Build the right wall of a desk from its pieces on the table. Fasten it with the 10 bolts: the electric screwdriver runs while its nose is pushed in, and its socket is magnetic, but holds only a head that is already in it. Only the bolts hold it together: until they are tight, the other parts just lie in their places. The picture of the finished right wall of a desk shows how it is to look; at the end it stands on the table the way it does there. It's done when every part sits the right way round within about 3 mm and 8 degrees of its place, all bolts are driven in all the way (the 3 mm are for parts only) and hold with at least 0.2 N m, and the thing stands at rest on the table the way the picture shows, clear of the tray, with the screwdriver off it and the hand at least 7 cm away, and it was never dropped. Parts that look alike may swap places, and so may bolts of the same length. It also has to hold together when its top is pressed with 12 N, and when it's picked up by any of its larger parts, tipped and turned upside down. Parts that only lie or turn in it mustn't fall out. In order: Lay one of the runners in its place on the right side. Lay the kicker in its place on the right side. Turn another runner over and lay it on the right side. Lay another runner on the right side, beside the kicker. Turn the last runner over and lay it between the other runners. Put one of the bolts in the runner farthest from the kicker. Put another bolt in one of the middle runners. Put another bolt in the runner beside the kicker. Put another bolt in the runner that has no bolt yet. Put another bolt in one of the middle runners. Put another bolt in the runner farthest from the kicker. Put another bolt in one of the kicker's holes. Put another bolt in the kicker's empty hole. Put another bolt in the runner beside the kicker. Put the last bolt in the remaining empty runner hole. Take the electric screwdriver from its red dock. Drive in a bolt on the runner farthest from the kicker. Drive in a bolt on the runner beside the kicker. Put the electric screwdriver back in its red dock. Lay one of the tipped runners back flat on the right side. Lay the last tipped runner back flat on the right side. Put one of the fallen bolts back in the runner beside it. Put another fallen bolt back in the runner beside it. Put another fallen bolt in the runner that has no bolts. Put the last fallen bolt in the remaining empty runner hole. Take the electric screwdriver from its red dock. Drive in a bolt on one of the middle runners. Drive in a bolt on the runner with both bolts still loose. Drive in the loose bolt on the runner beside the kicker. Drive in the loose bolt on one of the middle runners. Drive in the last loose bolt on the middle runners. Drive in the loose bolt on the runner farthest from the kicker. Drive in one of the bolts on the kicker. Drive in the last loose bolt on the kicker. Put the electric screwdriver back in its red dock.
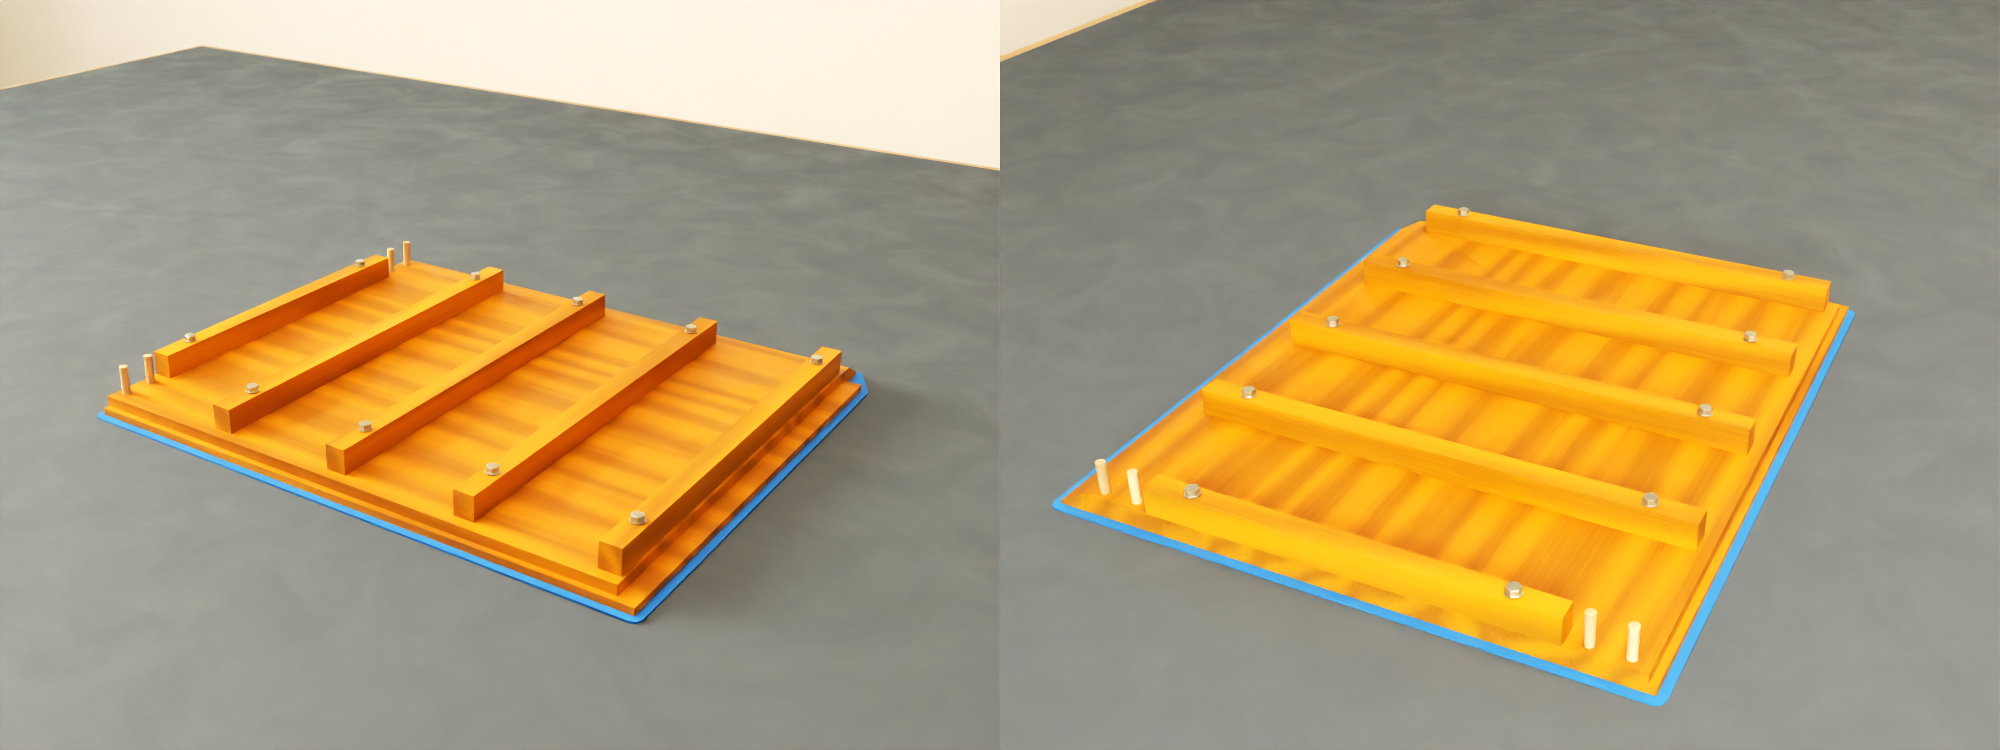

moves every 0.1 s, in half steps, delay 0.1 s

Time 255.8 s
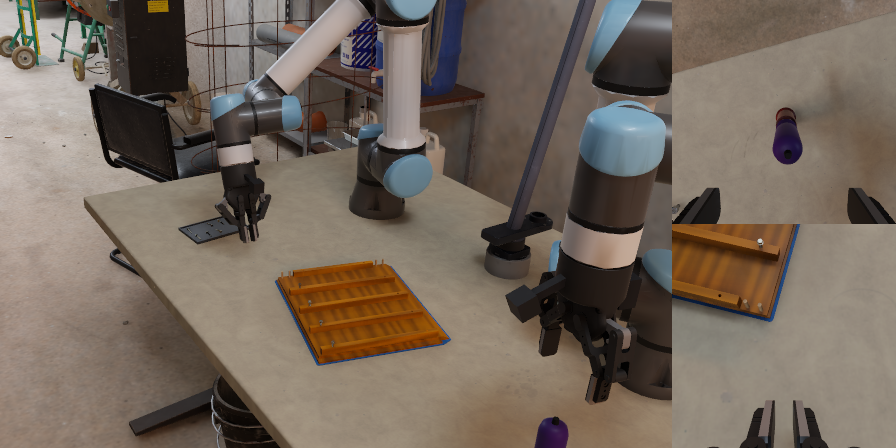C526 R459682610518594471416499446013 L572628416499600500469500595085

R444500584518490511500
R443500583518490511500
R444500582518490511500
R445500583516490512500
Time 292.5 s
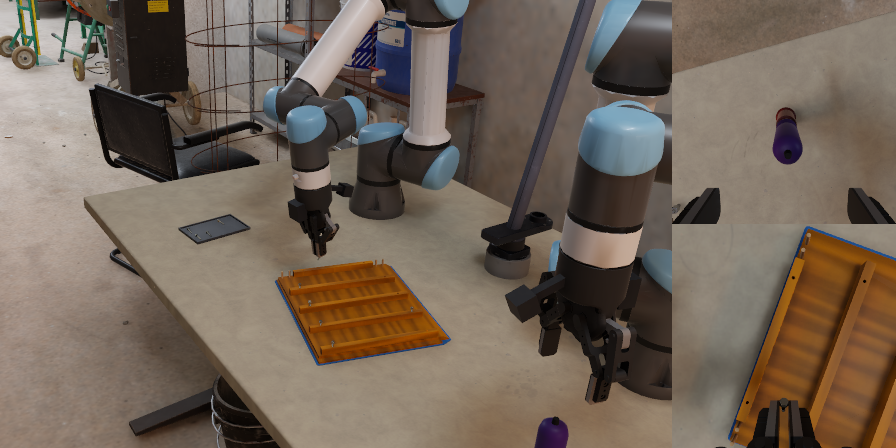C526 R501678585513599511564500424006 L572628416500600500469500595085

R551496452514468485500
R551496452514468485500
R550496451513468488500
R548496449515468490500
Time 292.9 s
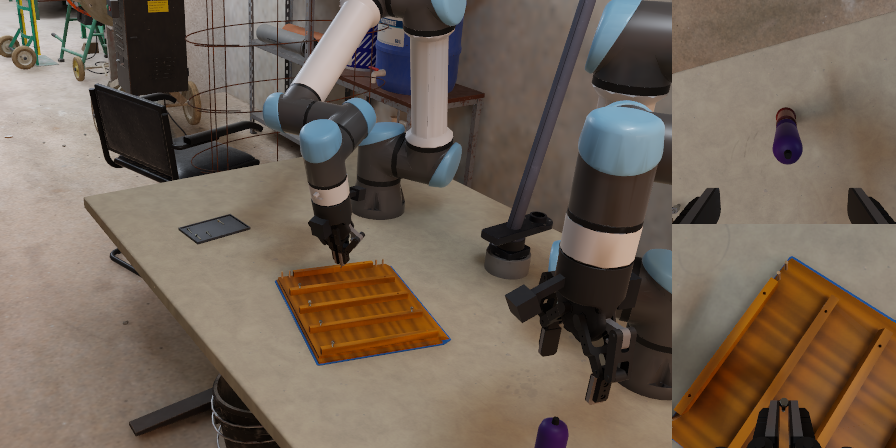C526 R512677575518595525581500441006 L572628416500600500469500595085

R551496449516468491500
R551498449516468491500
R550498451516468491500
R551496449517466493500
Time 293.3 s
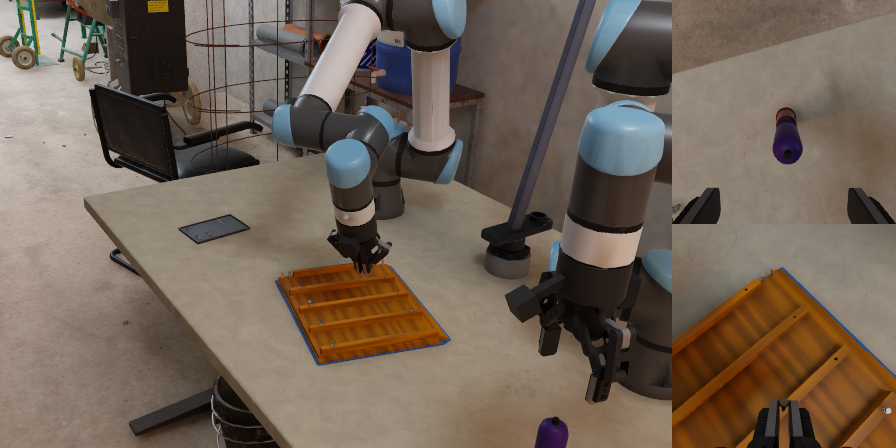C526 R523676563516590540593500463006 L572628416500600500469500595085

R551494452517468495500
R551496452519468497500
R550496453519468497500
R551496455517468498500
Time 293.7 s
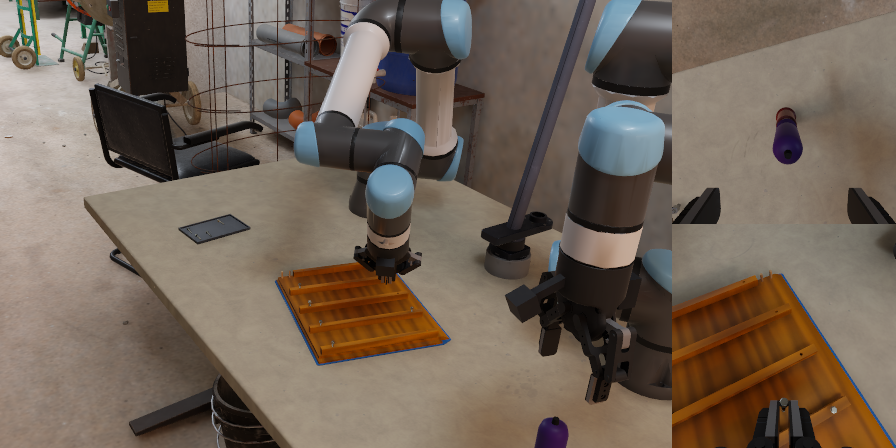C526 R534674553507584555599500488006 L572628416500600500469500595085

R551496455518468500500
R548498452520468501500
R545500452518468503500
R544504453517470504500
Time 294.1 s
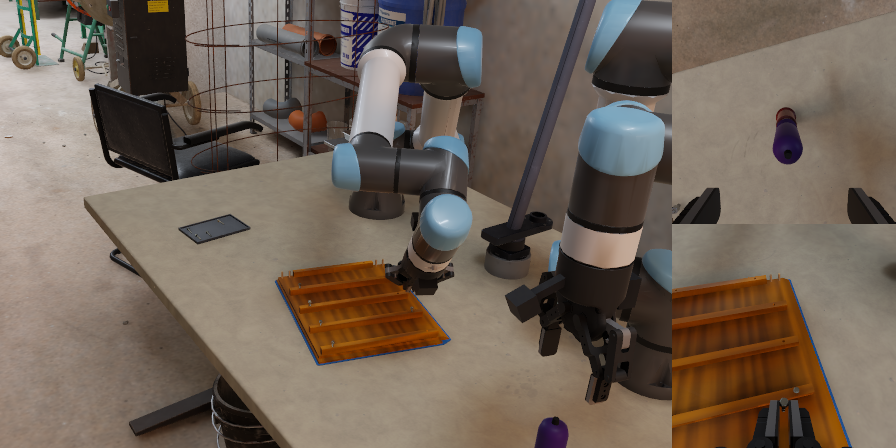C526 R545673542492576565599500512006 L572628416500600500469500595085

R539510457515474502500
R527518470513480502500
R518524481508488503500
R508522491504494502500
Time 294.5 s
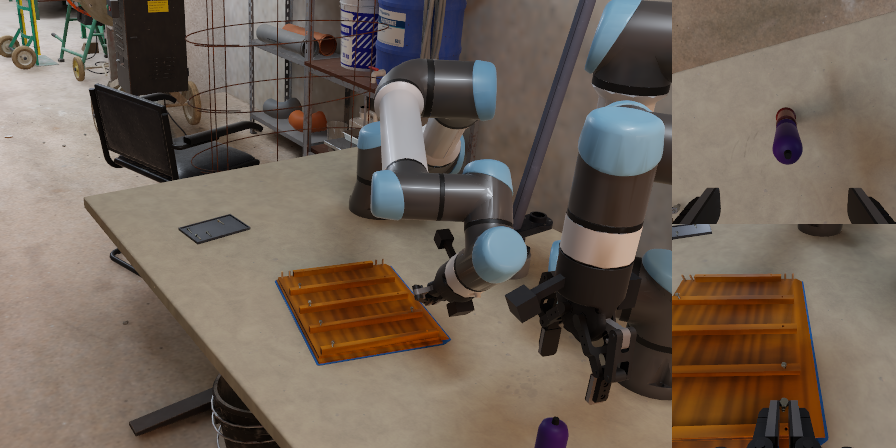C526 R552675534479569569595500530006 L572628416500600500469500595085

R502518496
R500510500
hold
hold
